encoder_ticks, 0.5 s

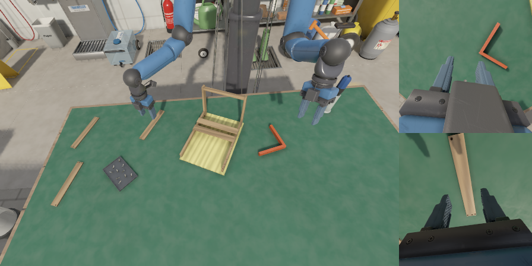R joints 23 12 80 0 -92 -13, 475 -382 82, 0 1 -100, 18 98 1, 56. L joints 14 3 118 5 -101 -55, 494 302 239, 34 0 -94, -64 -74 -23, 44. Torso joints 775. Base. Camera 1017 67 802, -55 -19 -81, -24 97 -6
2311,2180,2964,2050,1002,1902,56,2210,2085,3385,2106,895,1424,44,775,0,0,2048

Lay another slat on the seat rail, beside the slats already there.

2310,2196,2841,2050,1109,1901,50,2210,2085,3386,2106,895,1423,44,775,0,0,2048
